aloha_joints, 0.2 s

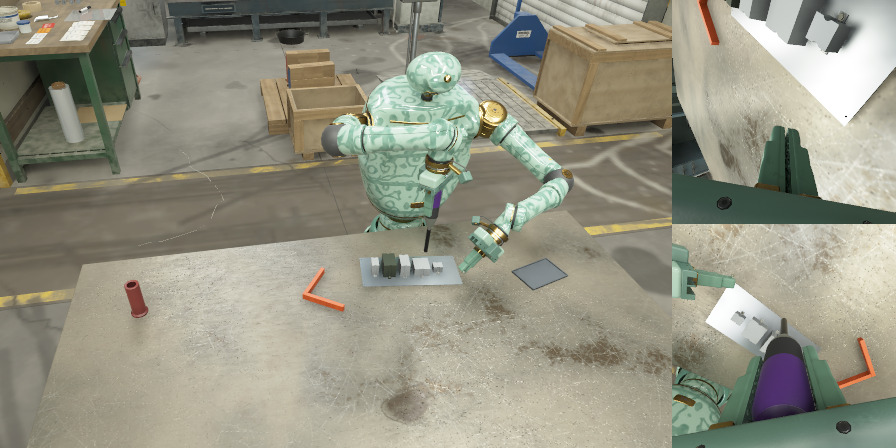R joints 125 25 -89 81 -118 129 -30, 545 -123 321, 0 0 -100, 67 -74 0, 37. L joints 72 36 -73 103 -115 51 50, 540 10 82, 22 -73 -64, -2 66 -76, 2. Torso joints 227. Base. Camera 1588 -602 1090, -79 17 -59, 20 98 1
[1.263, 0.636, -1.282, 1.790, -2.004, 0.891, 0.877, 0.01, 2.188, 0.431, -1.559, 1.411, -2.053, 2.253, -0.528, 0.33, 0.227, 0.000, 0.000, 0.000]

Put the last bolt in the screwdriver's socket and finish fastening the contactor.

[1.251, 0.612, -1.297, 1.785, -1.973, 0.769, 0.650, 0.00, 2.179, 0.438, -1.557, 1.422, -2.056, 2.245, -0.520, 0.19, 0.227, 0.000, 0.000, 0.000]
